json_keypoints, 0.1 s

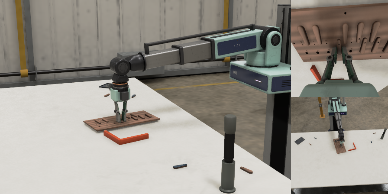R 787 76 30, 0 0 -100, -98 -18 0, 14. Base. Camera 1272 1816 601, -31 -91 -26, -95 33 -1
{"arm": {"points": [787.2, 75.7, 149.7, 803.6, 78.6, 29.7, 770.5, 72.6, 29.7]}, "base": [0.0, 0.0, 0.000]}

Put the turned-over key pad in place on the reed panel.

{"arm": {"points": [787.3, 75.6, 148.7, 797.0, 77.3, 28.7, 777.1, 73.7, 28.7]}, "base": [0.0, -0.2, 0.000]}
